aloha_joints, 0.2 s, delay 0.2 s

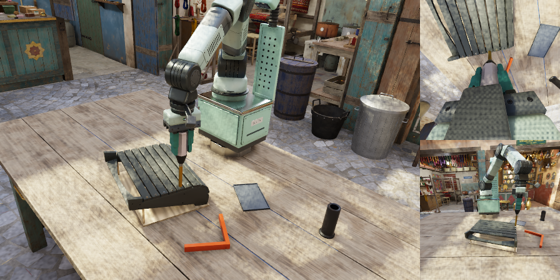R joints -44 40 -24 90 17 55 120, 469 208 249, -1 -4 -100, -96 27 0, 34. Camera 998 838 713, -63 -62 -47, -71 70 5
[-0.766, 0.704, -0.424, 1.576, 0.297, 0.957, 2.093, 0.36]

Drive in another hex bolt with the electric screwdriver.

[-0.760, 0.691, -0.421, 1.601, 0.303, 0.936, 2.080, 0.00]
